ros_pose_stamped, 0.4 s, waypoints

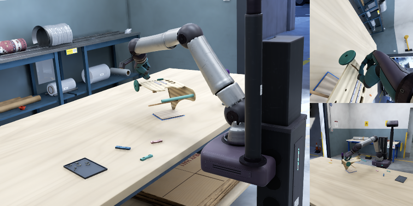R 670 -212 179, -24 -44 -87, 88 -47 -1, 0, tips 17 39 107, 19 51 108, 7 45 63, -10 43 56, -22 42 51. Base. Camera -560 1277 622, 60 -75 -28, -79 -61 -6
pose: {position: {x: 0.6698, y: -0.2119, z: 0.1788}, orientation: {x: 0.828, y: 0.498, z: -0.223, w: 0.130}}
gripper: {position: 0.0000}
thumb: {thumb_x: 0.0174, thumb_y: 0.0390, thumb_z: 0.1066}
index: {index_x: 0.0191, index_y: 0.0509, index_z: 0.1085}
middle: {middle_x: 0.0066, middle_y: 0.0449, middle_z: 0.0631}
ring: {ring_x: -0.0103, ring_y: 0.0433, ring_z: 0.0557}
little: {little_x: -0.0221, little_y: 0.0417, little_z: 0.0508}
base: {forward: 0.0000, left: 0.0000, turn_left: 0.000}

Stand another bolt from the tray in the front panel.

pose: {position: {x: 0.6698, y: -0.2119, z: 0.1748}, orientation: {x: 0.828, y: 0.497, z: -0.223, w: 0.131}}
thumb: {thumb_x: 0.0200, thumb_y: 0.0549, thumb_z: 0.0964}
index: {index_x: 0.0232, index_y: 0.0349, index_z: 0.0954}
middle: {middle_x: 0.0065, middle_y: 0.0450, middle_z: 0.0641}
ring: {ring_x: -0.0104, ring_y: 0.0435, ring_z: 0.0554}
little: {little_x: -0.0214, little_y: 0.0418, little_z: 0.0516}
base: {forward: 0.0002, left: -0.0003, turn_left: 0.000}
